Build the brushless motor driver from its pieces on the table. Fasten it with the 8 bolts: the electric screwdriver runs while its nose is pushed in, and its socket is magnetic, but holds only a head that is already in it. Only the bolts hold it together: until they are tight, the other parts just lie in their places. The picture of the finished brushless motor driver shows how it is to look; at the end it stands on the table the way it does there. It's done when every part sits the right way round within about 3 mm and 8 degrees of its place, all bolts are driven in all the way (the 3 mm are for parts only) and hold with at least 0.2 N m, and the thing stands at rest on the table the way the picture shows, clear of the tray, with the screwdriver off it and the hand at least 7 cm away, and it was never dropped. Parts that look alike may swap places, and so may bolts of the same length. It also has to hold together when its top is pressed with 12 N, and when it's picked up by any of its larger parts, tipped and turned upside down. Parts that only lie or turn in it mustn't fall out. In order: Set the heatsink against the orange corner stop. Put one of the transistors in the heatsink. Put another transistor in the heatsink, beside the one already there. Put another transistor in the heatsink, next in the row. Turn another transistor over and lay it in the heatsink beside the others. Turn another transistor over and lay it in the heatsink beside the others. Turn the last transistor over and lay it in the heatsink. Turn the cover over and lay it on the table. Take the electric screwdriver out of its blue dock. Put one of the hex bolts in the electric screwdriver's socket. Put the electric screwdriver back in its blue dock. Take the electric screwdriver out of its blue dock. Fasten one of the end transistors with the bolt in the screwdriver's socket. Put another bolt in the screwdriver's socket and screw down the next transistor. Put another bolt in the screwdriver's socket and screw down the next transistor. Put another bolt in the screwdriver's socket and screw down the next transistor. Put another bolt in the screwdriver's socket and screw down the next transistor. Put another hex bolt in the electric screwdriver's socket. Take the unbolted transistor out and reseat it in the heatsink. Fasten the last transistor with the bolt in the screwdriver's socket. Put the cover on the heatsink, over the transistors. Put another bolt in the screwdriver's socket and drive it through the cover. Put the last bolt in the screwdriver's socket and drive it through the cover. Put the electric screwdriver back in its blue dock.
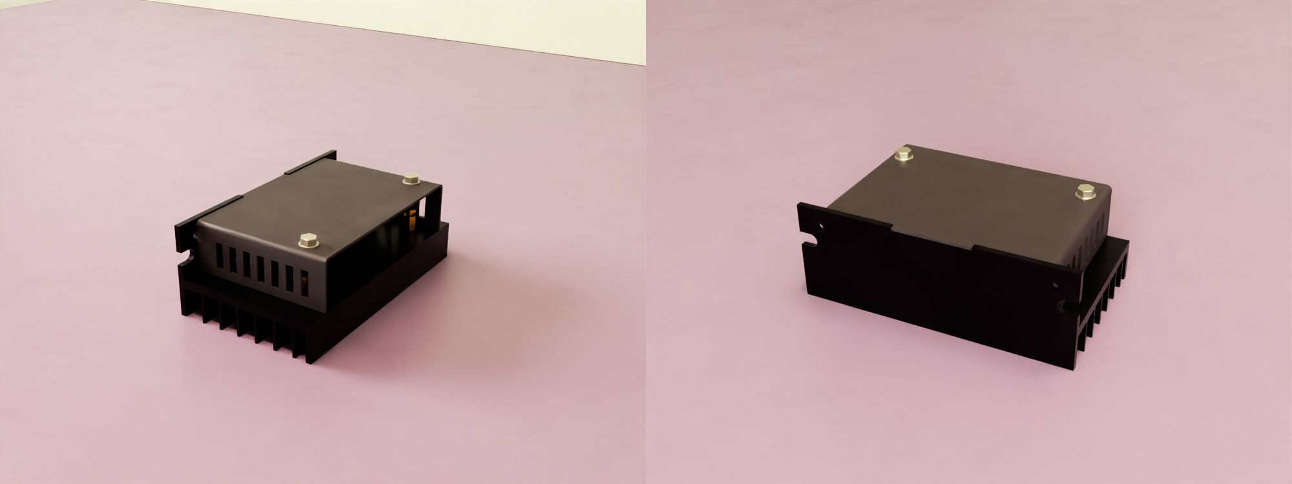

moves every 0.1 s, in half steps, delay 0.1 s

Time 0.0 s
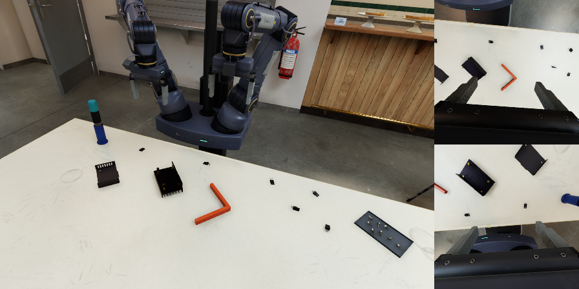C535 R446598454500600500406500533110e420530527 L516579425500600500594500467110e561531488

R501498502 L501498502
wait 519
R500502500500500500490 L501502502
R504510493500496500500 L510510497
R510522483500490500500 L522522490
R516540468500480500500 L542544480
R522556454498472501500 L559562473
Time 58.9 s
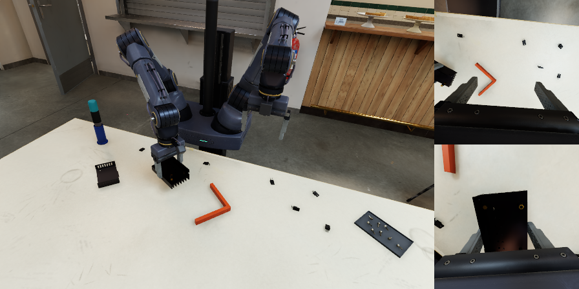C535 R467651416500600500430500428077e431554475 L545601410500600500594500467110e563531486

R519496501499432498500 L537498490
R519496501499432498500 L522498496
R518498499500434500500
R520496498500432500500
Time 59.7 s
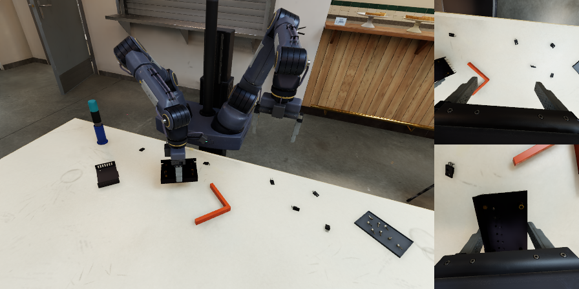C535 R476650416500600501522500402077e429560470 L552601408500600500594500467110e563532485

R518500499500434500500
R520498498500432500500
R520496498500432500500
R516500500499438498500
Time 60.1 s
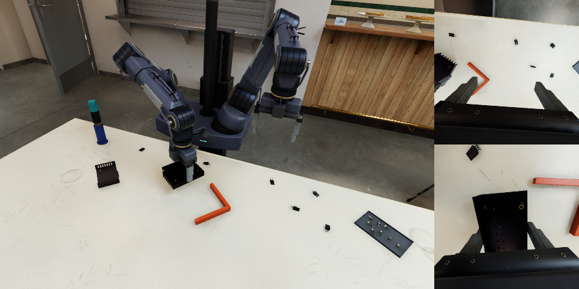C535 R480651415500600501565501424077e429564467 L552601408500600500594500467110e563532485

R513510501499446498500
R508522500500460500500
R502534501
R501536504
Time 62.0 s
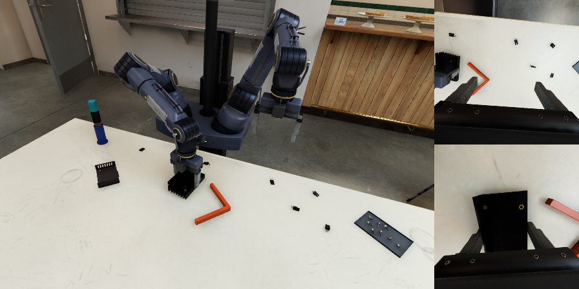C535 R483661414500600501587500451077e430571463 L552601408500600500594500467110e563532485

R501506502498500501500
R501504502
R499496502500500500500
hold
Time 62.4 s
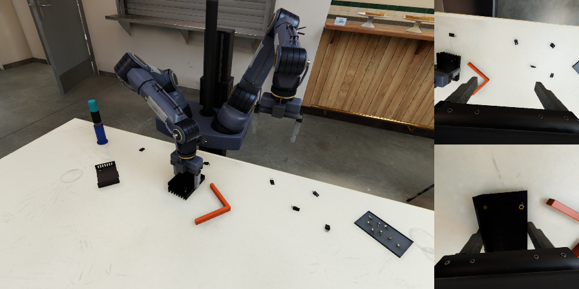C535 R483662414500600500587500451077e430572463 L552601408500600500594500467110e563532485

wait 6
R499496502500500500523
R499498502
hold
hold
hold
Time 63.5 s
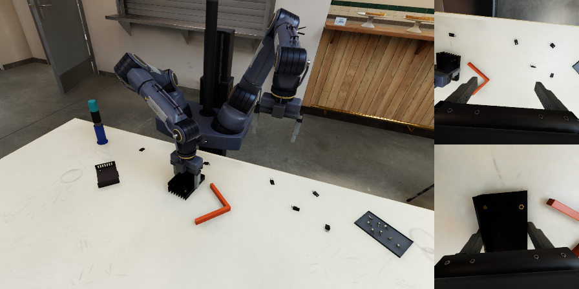C535 R483662415500600501587500451077e430572463 L552601408500600500594500467110e563532485

hold
hold
R501496502
R501492502
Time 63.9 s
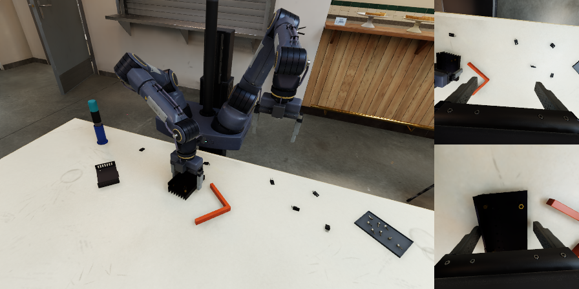C535 R483662415500600501587500451100e430572463 L552601408500600500594500467110e563532485

R499480502
R499464502
R499450502
R501440502
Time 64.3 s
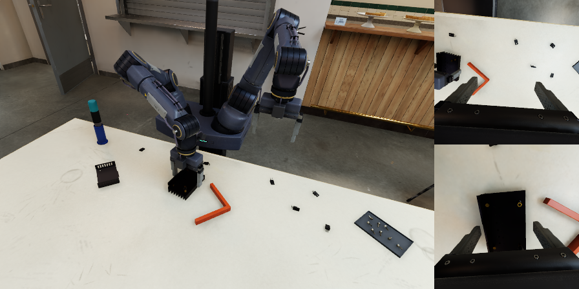C535 R483657415500600501587500451100e430570464 L552601408500600500594500467110e563532485

R501448502
R501460502
R498478501
hold
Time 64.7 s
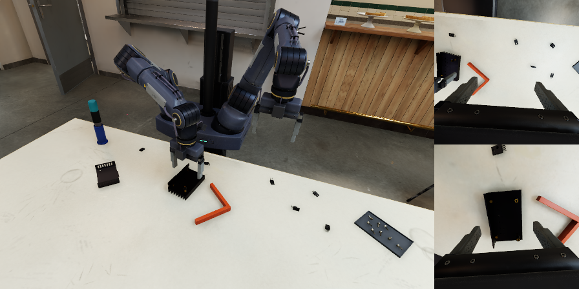C535 R483648415500600501587500451100e429565466 L552601408500600500594500467110e563532485

R499496502
hold
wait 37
R499498502499500498460
R490498509499506498460
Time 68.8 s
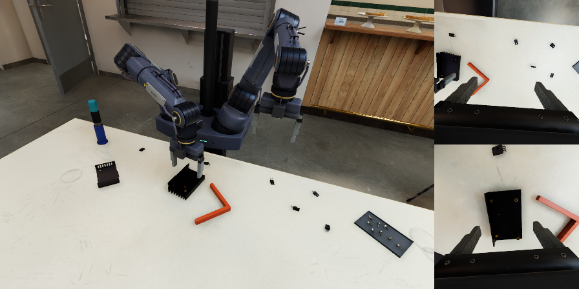C535 R483647414500600501587500451100e429565467 L552601408500600500594500467110e563532485

R476500519500516500460
R456500537500532500500
R439500555500546500460
R425500567500554500460
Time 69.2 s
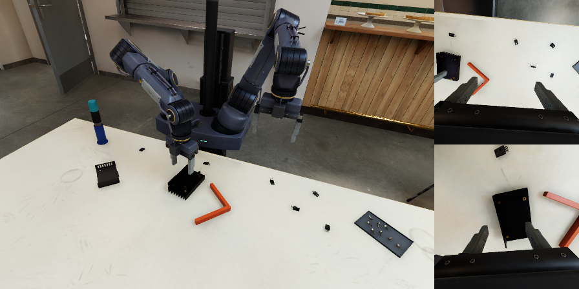C535 R477647420501600501578500438064e425562470 L552601408500600500594500467110e563532485

R420502570500556500468
R419504575500560500500
R420504577500560500500
R422504578500560500500
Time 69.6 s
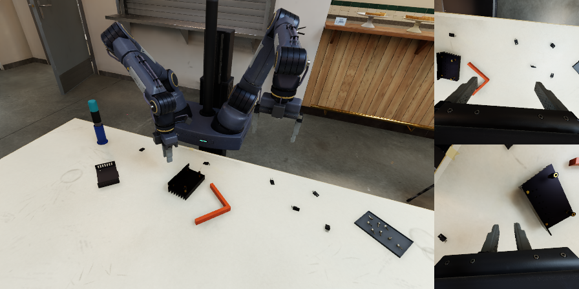C535 R461648434501600500546499411028e415552483 L552601408500600500594500467110e563532485

R422504578502560501500
R424504577502560501500
R420504577500560500500
R419504575500558500500
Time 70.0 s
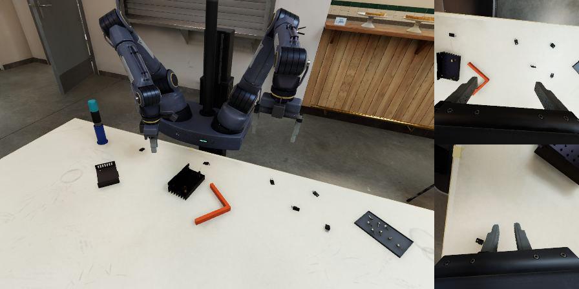C535 R445649450500600500505500400028e409543498 L552601408500600500594500467110e563532485

R419506575500560500500
R432510561502552499500
R444516551502544499500
R463518531500528500500
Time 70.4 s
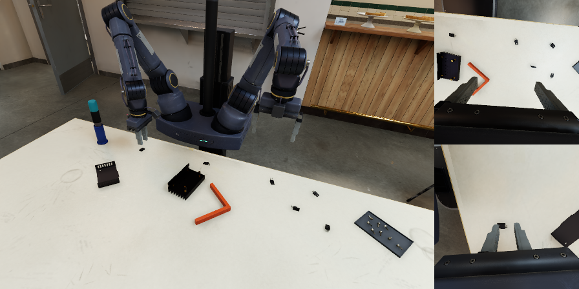C535 R429651463501600500465500406028e406538514 L552601408500600500594500467110e563532485

R484516517
R495510505
hold
hold
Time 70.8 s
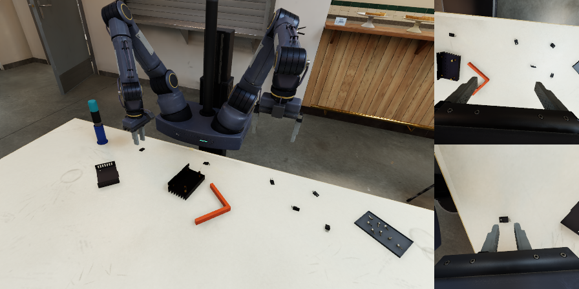C535 R426654466501600499457500410028e406537516 L552601408500600500594500467110e563532485

hold
R501500502
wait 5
R501504502
R501514502
R501526502
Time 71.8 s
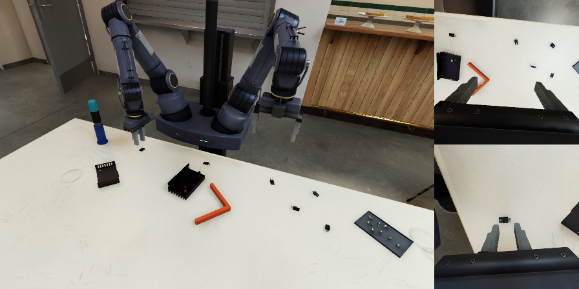C535 R426655466501600499458500409028e406538516 L552601408500600500594500467110e563532485

R502536501
R502536501501502502500
R502528501
R502514501500500500500
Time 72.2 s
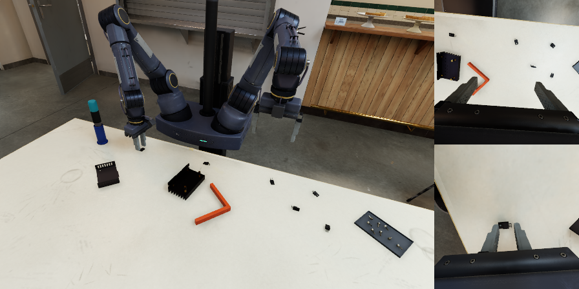C535 R426661466500600500457500410028e405540509 L552601408500600500594500467110e563532485

hold
hold
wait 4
R498502501
R498506501e492508494
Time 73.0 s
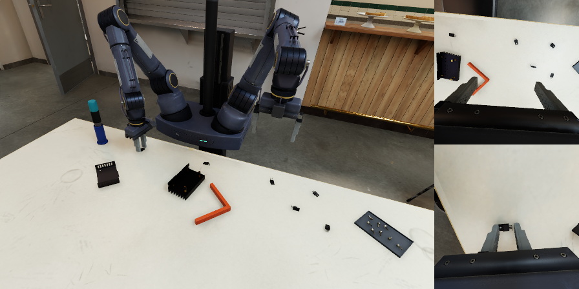C535 R426663466500600500457500410028e405541507 L552601408500600500594500467110e563532485

R500508500
R500508500
hold
R501498502
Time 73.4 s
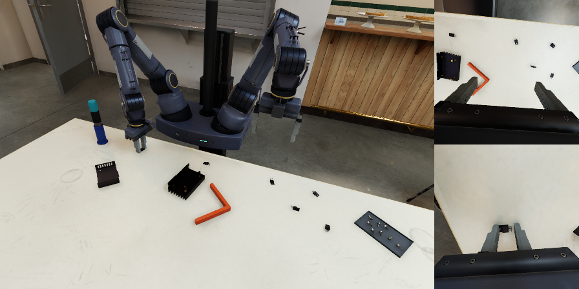C535 R426665466500600500457500410028e404542506 L552601408500600500594500467110e563532485

hold
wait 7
R499500502500500500496
hold
hold
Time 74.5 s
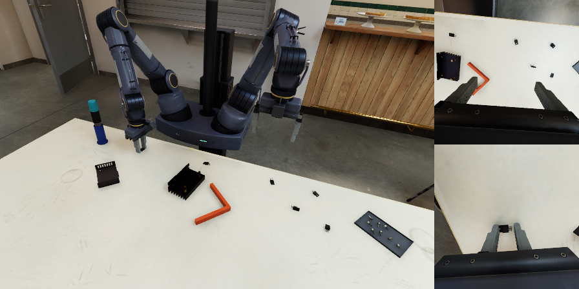C535 R426665466500600500457500410028e404542506 L552601408500600500594500467110e563532485

hold
hold
R500498500500500500496
hold
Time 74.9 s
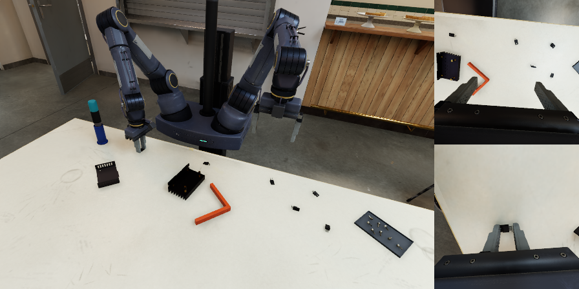C535 R426665466500600500457500410024e404542506 L552601408500600500594500467110e563532485

R501500502500500500496
R501500502
R501500502500500500496
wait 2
R501496502
R501488502
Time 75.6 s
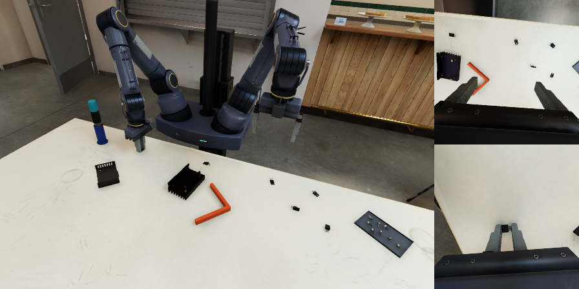C535 R426665466500600500457500410018e404542506 L552601408500600500594500467110e563532485

R499474502
R499460502
R501456502
R501464502
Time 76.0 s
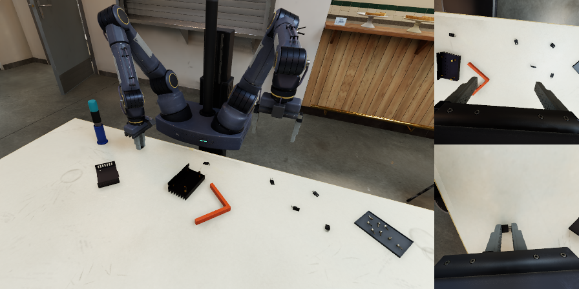C535 R426660466500600500457500410018e404540510 L552601408500600500594500467110e563532485

R500476500
hold
hold
hold
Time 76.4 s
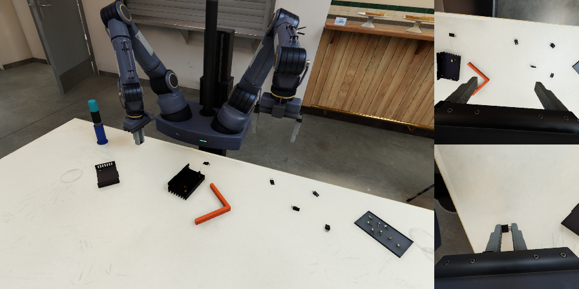C535 R426654466500600500457500410018e405538515 L552601408500600500594500467110e563532485

hold
hold
R501498502
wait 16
R501498502
R501490502
R502480499
R511472487498492501500
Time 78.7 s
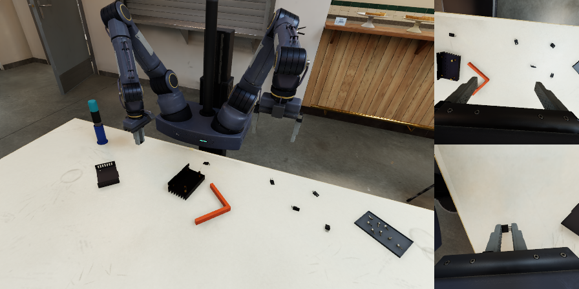C535 R426654466500600500457500410018e405538515 L552601408500600500594500467110e563532485

R523470471498480501500
R542478451500464500500
R558490434500450500500
R564498426500444500500
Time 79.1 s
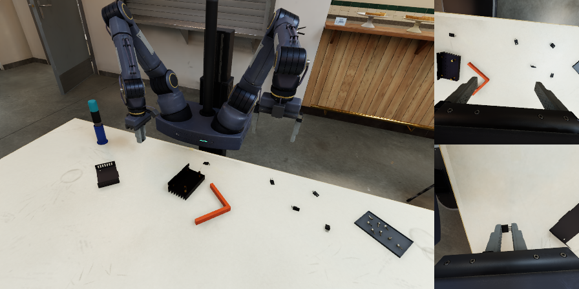C535 R429649462500600500466500406018e406538514 L552601408500600500594500467110e563532485

R568500423500442500500
R568500423498442501500
R569498422498440501500
R569496422498440499500
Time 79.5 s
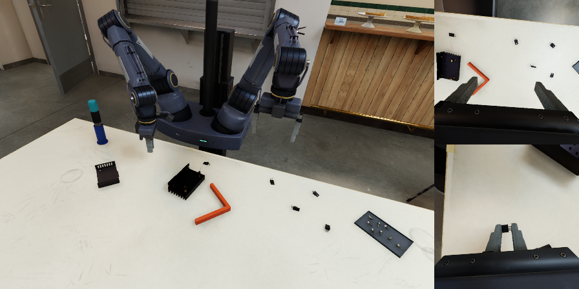C535 R445649444500600500511500401018e408545497 L552601408500600500594500467110e563532485

R568498425499442498500
R568500423500442500500
R569500422498442501500
R567500421498444501500
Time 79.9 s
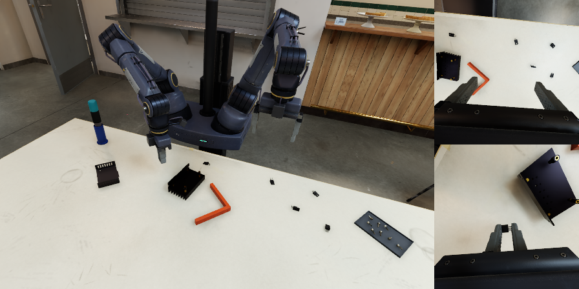C535 R459648427500600501552501415018e414554480 L552601408500600500594500467110e563532485

R565500421498444501500
R558506432498448501500
R549514447498456499500
R531528469498474499500
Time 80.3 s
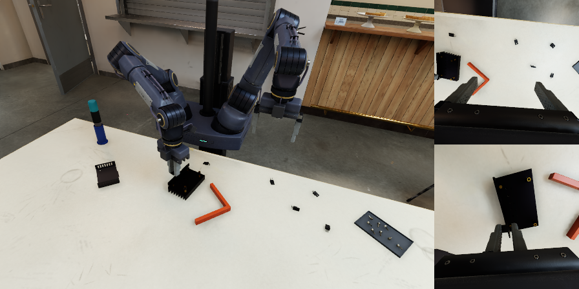C535 R473649411499600500581501442018e425565468 L552601408500600500594500467110e563532485

R513538486
R503536497
R501524502
R499510502
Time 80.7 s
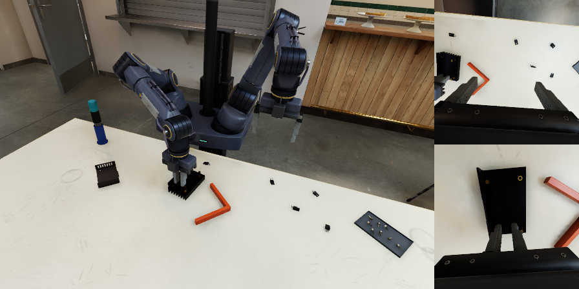C535 R477656407500600500588500452018e429572463 L552601408500600500594500467110e563532485

hold
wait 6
R499500502
R499502502
R499506502
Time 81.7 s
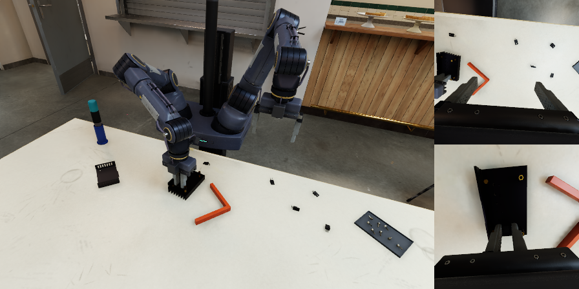C535 R477657407500600499587500451018e429572463 L552601408500600500594500467110e563532485

R499508502
R499508502
R498506501
R499498502
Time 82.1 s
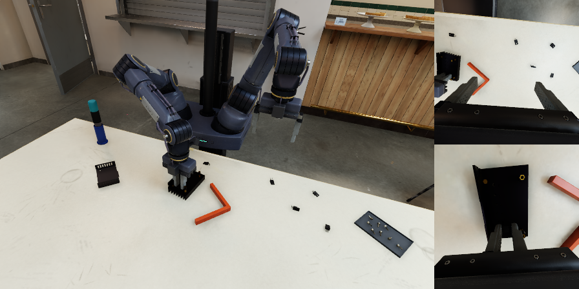C535 R477659407500600499587500451018e429573462 L552601408500600500594500467110e563532485

hold
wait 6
R498500501
R498502501
R498504501
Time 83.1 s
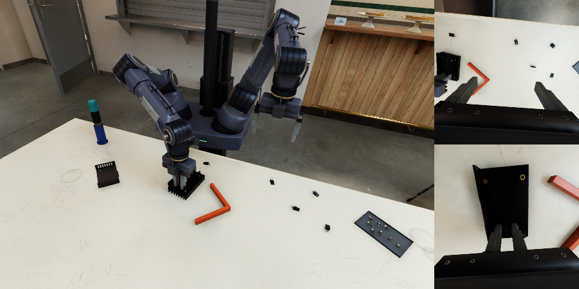C535 R477659407500600499587500451018e429573462 L552601408500600500594500467110e563532485

R498504501500500500500
hold
hold
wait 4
Re509492502
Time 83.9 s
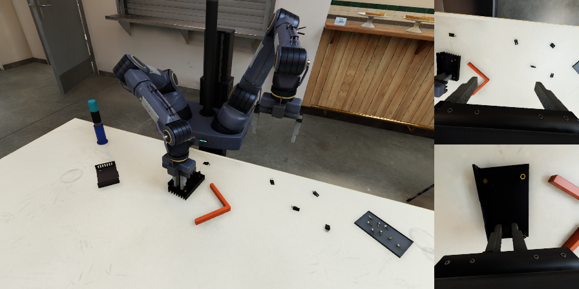C535 R477659407500600500587500451018e429573462 L552601408500600500594500467110e563532485

hold
hold
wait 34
R498500501500500500514
R498500501500500500504
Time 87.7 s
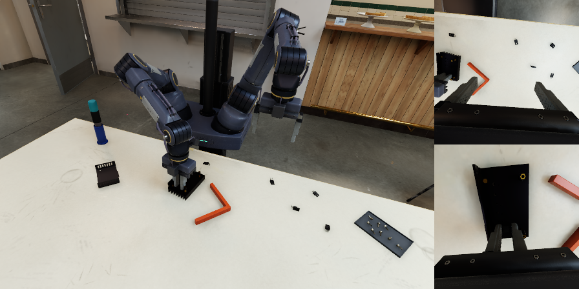C535 R477659407500600500587500451018e430572462 L552601408500600500594500467110e563531485

R498498501 L501504504500504500460
R498494501 L505518509500512500460
R498482501 L509538518500526500460
R501466502 L516562527498542501500
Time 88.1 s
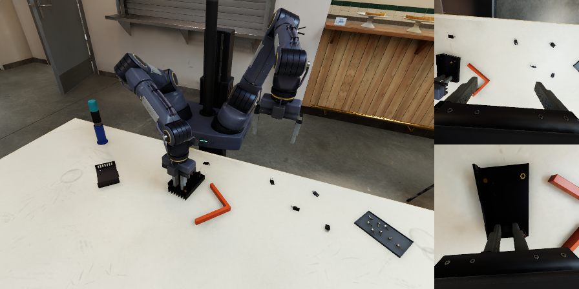C535 R477659406500600500587500451027e430572462 L553602408500600500593500464110e563531485

R494452508 L522580533498556501460
R480448518 L525588539500562500460
R458454535 L525592539500564500460
R434470554 L527592536498566501460
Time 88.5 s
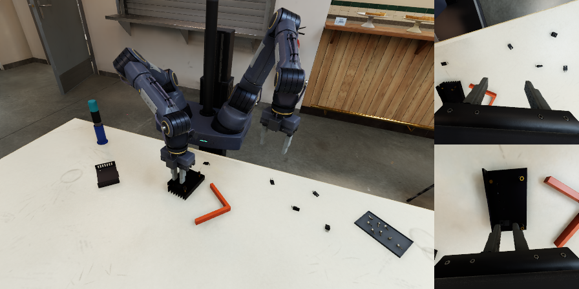C535 R475651408500600500587500451022e428567465 L557618414500600500574500433070e564531487

R418482569 L529594536498566501472
R412486573 L526594534499566498500
R410486573 L524592533499562498500
R414488572 L520582528500552500500
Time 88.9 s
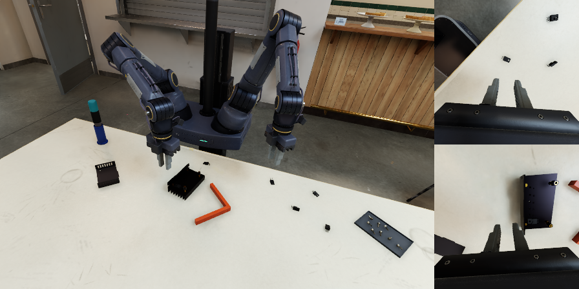C535 R460646420500600499587500451022e415557477 L563638421500600500535500406028e564532484

R411488575 L515568523498538501500
R412486572502500499500 L507542510498518501500
R406486572 L504522505
R410486571
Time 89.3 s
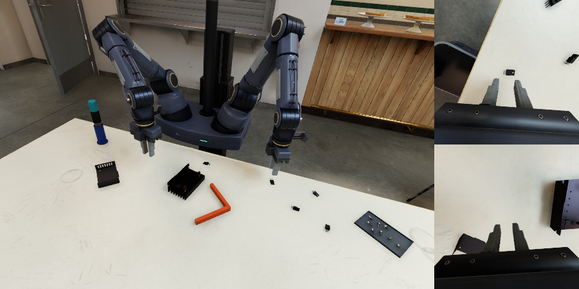C535 R444644433500600499587500451022e403549494 L566652425499600500508500400028e565535477

R414488570 L499500502
R416486569
R429488559
R448492544
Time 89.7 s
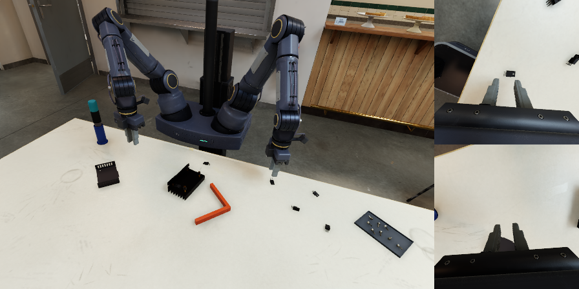C535 R426641447500600500587499451022e398543512 L566654426499600500508500400028e565535476

R468496528
R485498513
hold
R501500502
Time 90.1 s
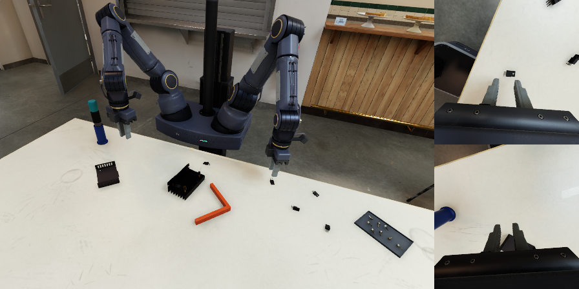C535 R416640455500600500587500452022e398541520 L566654426499600500508500400028e565535476

hold
hold
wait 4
L500506500
L502516499
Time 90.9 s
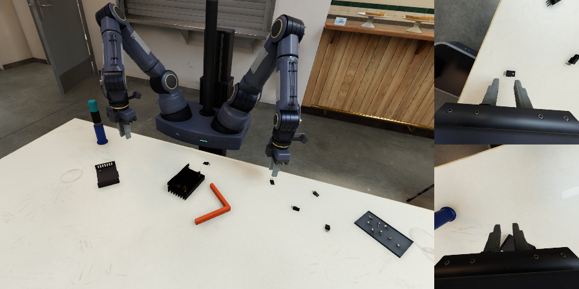C535 R416640455500600500587500451022e398541520 L566654426499600500508500400028e565535476

L502528499
L504540501
L502538501
L501526502
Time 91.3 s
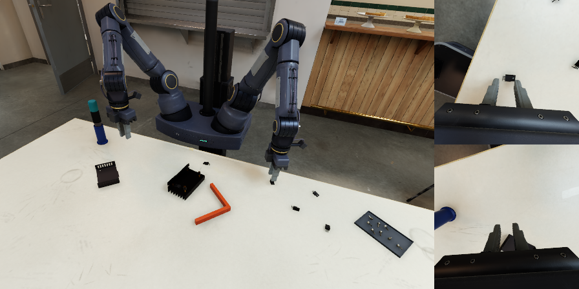C535 R416640455500600500587500451022e398541520 L566661425499600500508500400028e565537471

L501512502
L501504502
hold
hold
hold
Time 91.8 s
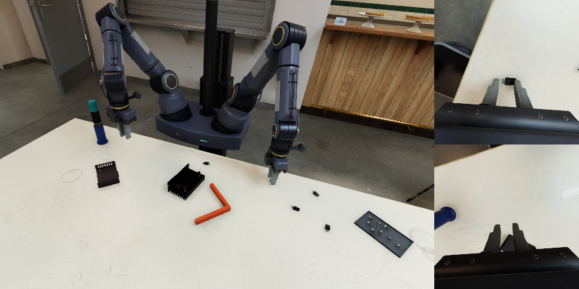C535 R416640455500600500587500451022e398541520 L566663425499600500508500400028e565539468

hold
L501500502
L500504500
L500506500
L501508502
L501506502
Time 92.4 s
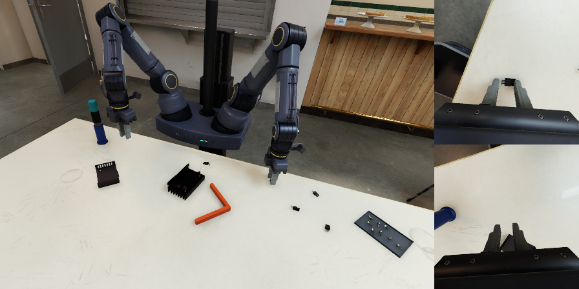C535 R416640455500600500587500451022e398541520 L566664425499600500508500400028e565539467

hold
L501498502
hold
hold
